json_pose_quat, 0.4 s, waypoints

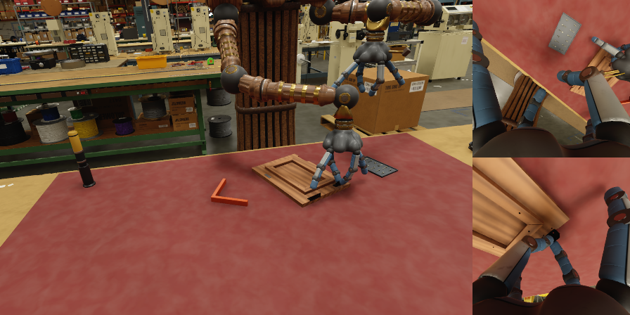R 790 31 50, 18 -4 -98, 93 34 16, 0, tips 0 -7 179, 126 0 171, 0 10 179, -126 0 172. L 565 233 295, 0 0 -100, 100 0 0, 40, tips 0 30 179, 146 0 158, 0 -30 179, -146 0 157. Base. Camera 1595 -454 589, -89 13 -44, 17 98 -5
{"right": {"position": [0.790, 0.031, 0.050], "rotation": [0.088, 0.572, 0.815, 0.034], "gripper": 0.000, "thumb": [0.000, -0.007, 0.179], "index": [0.126, 0.000, 0.171], "middle": [0.000, 0.010, 0.179], "ring": [-0.126, 0.000, 0.172]}, "left": {"position": [0.565, 0.233, 0.295], "rotation": [0.001, -0.706, -0.708, 0.001], "gripper": 0.040, "thumb": [0.000, 0.030, 0.179], "index": [0.146, 0.000, 0.158], "middle": [0.000, -0.030, 0.179], "ring": [-0.146, 0.000, 0.157]}, "base": [0.000, 0.000, 0.000]}

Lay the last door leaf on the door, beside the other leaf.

{"right": {"position": [0.790, 0.030, 0.049], "rotation": [0.088, 0.570, 0.816, 0.035], "thumb": [0.000, -0.002, 0.176], "middle": [0.000, 0.004, 0.175], "ring": [-0.127, 0.000, 0.172]}, "left": {"thumb": [0.000, 0.029, 0.179], "ring": [-0.147, 0.000, 0.157]}}
